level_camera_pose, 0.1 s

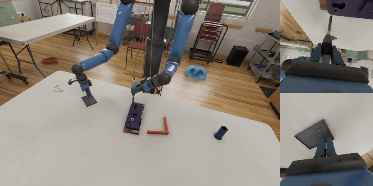R -328 693 785, 16 98 6, -35 0 94, 9. L 12 555 704, -75 62 24, -30 0 -95, 34. Base. Camera 724, 5 64 77, 100 -8 0
R418673446516598506465500594009 L503639426425562524470500405034 B500500500

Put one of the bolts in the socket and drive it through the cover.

R418673446516598506465500594010 L503639426425562524470500405024
